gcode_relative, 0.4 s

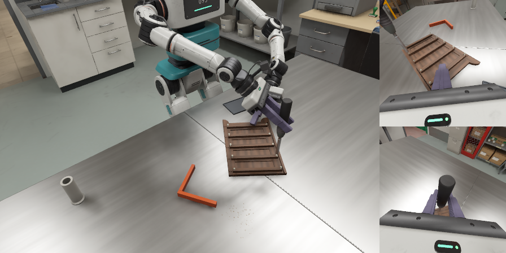R 776 -162 171, 66 38 -64, 50 -87 0, 31. L 589 -104 37, 25 -78 -57, -95 -30 0, 0. Base. Camera 1119 -747 703, -65 41 -64, 58 81 -8

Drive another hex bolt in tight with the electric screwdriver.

T1 G91 G1 X32.6 Y-26.1 Z13.1 A0.0 B0.1 C-12.2 S0.0
